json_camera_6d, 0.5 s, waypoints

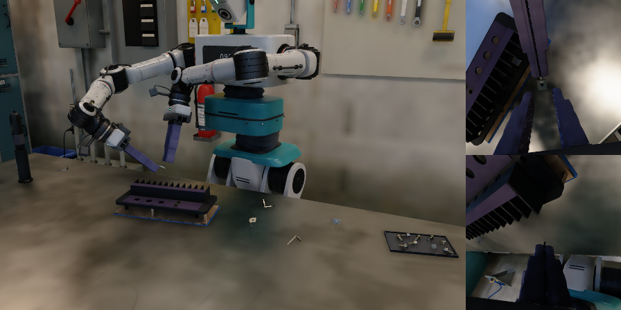R -245 38 1241, 71 59 37, -43 -5 90, 1. L -202 10 1260, -18 98 -3, -43 -5 90, 28. Base. Camera 495, 0 -96 -29
{"right": {"position": [-0.245, 0.038, 1.241], "rotation": [-0.553, 0.805, -0.215, -0.428, -0.054, 0.902], "gripper": 0.001}, "left": {"position": [-0.202, 0.010, 1.260], "rotation": [-0.886, -0.170, -0.431, -0.429, -0.051, 0.902], "gripper": 0.028}, "base": [0.000, 0.000, 0.000]}

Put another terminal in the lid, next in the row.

{"right": {"position": [-0.245, 0.038, 1.241], "rotation": [-0.553, 0.805, -0.215, -0.428, -0.053, 0.902], "gripper": 0.000}, "left": {"position": [-0.204, 0.035, 1.259], "rotation": [-0.886, -0.171, -0.431, -0.429, -0.051, 0.902], "gripper": 0.020}, "base": [0.000, 0.000, 0.000]}
